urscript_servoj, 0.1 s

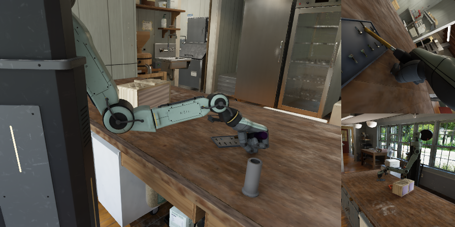R joints 83 19 84 -12 -55 -14, 127 -666 3, -33 -23 -91, 31 -94 13, 0, tips 44 75 124, 27 48 79, 7 48 78, -13 43 73. Torso joints 582. Base. Camera -622 -312 425, 95 -3 -32, -3 -100 2
servoj([1.4402, 0.3291, 1.4724, -0.2117, -0.9658, -0.2491])
rq_move(255)
set_thumb([0.044, 0.075, 0.124])
set_index([0.027, 0.048, 0.079])
set_middle([0.007, 0.048, 0.078])
set_ring([-0.013, 0.043, 0.073])
set_torso([0.582])
set_base([0.000, 0.000, 0.0000])

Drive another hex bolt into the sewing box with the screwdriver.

servoj([1.4230, 0.3610, 1.4598, -0.2499, -1.0651, -0.2189])
set_thumb([0.043, 0.078, 0.122])
set_index([0.028, 0.056, 0.069])
set_middle([0.007, 0.055, 0.070])
set_ring([-0.014, 0.051, 0.066])
set_base([0.000, 0.000, -0.0002])
